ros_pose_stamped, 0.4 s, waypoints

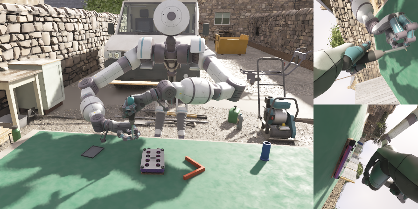R 799 -136 126, 82 58 -5, -57 82 8, 0, tips 26 49 133, 28 66 136, 9 55 82. L 855 -168 267, 81 -43 -40, 45 89 -3, 0, tips 85 -118 97, 30 -39 89, 7 -40 73. Base. Camera 1878 126 689, -94 -12 -33, -13 99 0
right_pose: {position: {x: 0.7987, y: -0.1360, z: 0.1257}, orientation: {x: -0.191, y: 0.699, z: 0.236, w: 0.648}}
right_gripper: {position: 0.0000}
right_thumb: {thumb_x: 0.0260, thumb_y: 0.0488, thumb_z: 0.1334}
right_index: {index_x: 0.0275, index_y: 0.0663, index_z: 0.1359}
right_middle: {middle_x: 0.0089, middle_y: 0.0554, middle_z: 0.0816}
left_pose: {position: {x: 0.8547, y: -0.1680, z: 0.2668}, orientation: {x: 0.187, y: 0.815, z: -0.140, w: 0.530}}
left_gripper: {position: 0.0000}
left_thumb: {thumb_x: 0.0846, thumb_y: -0.1183, thumb_z: 0.0975}
left_index: {index_x: 0.0301, index_y: -0.0385, index_z: 0.0892}
left_middle: {middle_x: 0.0070, middle_y: -0.0401, middle_z: 0.0726}
base: {forward: 0.0000, left: 0.0000, turn_left: 0.000}

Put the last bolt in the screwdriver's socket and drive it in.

right_pose: {position: {x: 0.7998, y: -0.1362, z: 0.1270}, orientation: {x: -0.189, y: 0.687, z: 0.233, w: 0.662}}
right_thumb: {thumb_x: 0.0246, thumb_y: 0.0526, thumb_z: 0.1321}
right_index: {index_x: 0.0278, index_y: 0.0634, index_z: 0.1348}
right_middle: {middle_x: 0.0089, middle_y: 0.0555, middle_z: 0.0817}
left_pose: {position: {x: 0.8541, y: -0.1672, z: 0.2630}, orientation: {x: 0.185, y: 0.815, z: -0.142, w: 0.531}}
left_thumb: {thumb_x: 0.0829, thumb_y: -0.1183, thumb_z: 0.0978}
left_index: {index_x: 0.0311, index_y: -0.0388, index_z: 0.0825}
left_middle: {middle_x: 0.0072, middle_y: -0.0452, middle_z: 0.0710}
